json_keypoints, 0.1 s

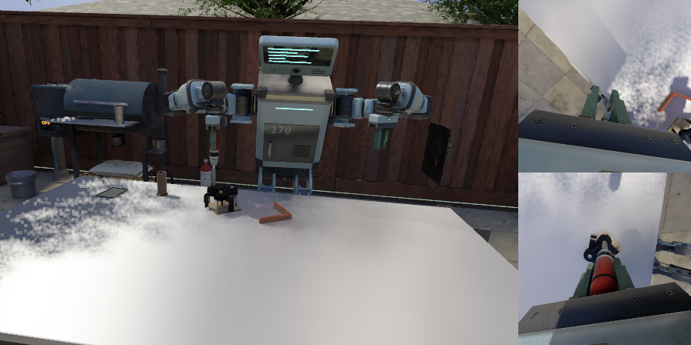R 468 -323 245, -1 0 -100, -100 -1 1, 32. L 423 323 271, 0 0 -100, 52 -86 0, 22. Base. Camera 1757 -139 522, -96 0 -28, -2 100 5
{"right": {"points": [469.1, -323.4, 365.4, 494.5, -323.1, 245.3, 442.2, -323.5, 245.6]}, "left": {"points": [423.1, 323.1, 390.7, 433.4, 305.6, 270.7, 411.9, 341.2, 270.8]}, "base": [0.0, 0.0, 0.000]}

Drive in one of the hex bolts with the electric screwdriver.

{"right": {"points": [469.1, -323.4, 359.4, 478.7, -323.2, 239.3, 458.0, -323.4, 239.5]}, "left": {"points": [422.9, 323.2, 390.8, 433.3, 305.6, 270.7, 411.7, 341.2, 270.9]}}
